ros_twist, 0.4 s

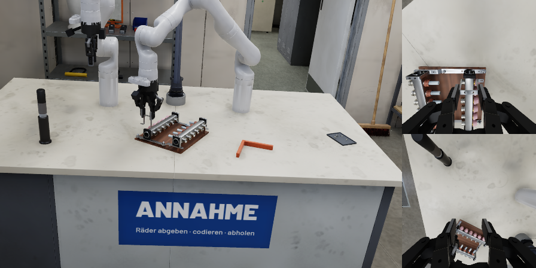R 389 -342 1080, 0 0 -100, -100 0 0, 48. L 471 -114 891, 0 0 -100, -50 -87 0, 35. Camera 2093 -18 1566, -90 7 -42, 4 100 7

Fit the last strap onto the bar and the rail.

right_twist: {linear: {x: 0.000, y: 0.000, z: 0.000}, angular: {x: 0.00, y: 0.00, z: 0.00}}
right_gripper: {position: 0.048}
left_twist: {linear: {x: 0.000, y: -0.001, z: -0.019}, angular: {x: -0.01, y: 0.00, z: -0.03}}
left_gripper: {position: 0.025}
